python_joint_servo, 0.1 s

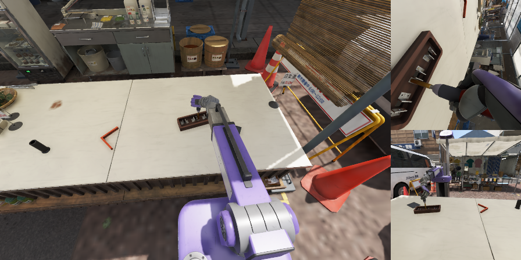R joints -2 79 103 34 -33 -110, 782 75 913, 67 -29 -68, 30 95 -10, 1, tips 16 40 119, 21 59 122, 4 52 119, -12 55 120, -27 56 107. Torso joints 683. Base. Head -5 54. Camera 29 165 1653, 58 -5 -81, -9 -100 0
arm.servo_j([-0.043, 1.381, 0.103, 0.592, -0.581, -1.914])
arm.gripper.move(0.001)
arm.move_thumb(0.016, 0.040, 0.119)
arm.move_index(0.021, 0.059, 0.122)
arm.move_middle(0.004, 0.052, 0.119)
arm.move_ring(-0.012, 0.055, 0.120)
arm.move_little(-0.027, 0.056, 0.107)
torso.move(0.683)
base.move(0.000, 0.000, 0.000)
head.move(-0.088, 0.942)

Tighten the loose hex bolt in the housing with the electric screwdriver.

arm.servo_j([-0.044, 1.377, 0.103, 0.591, -0.579, -1.914])
arm.gripper.move(0.000)
arm.move_thumb(0.019, 0.062, 0.108)
arm.move_index(0.020, 0.041, 0.116)
arm.move_ring(-0.012, 0.054, 0.120)
arm.move_little(-0.027, 0.056, 0.108)
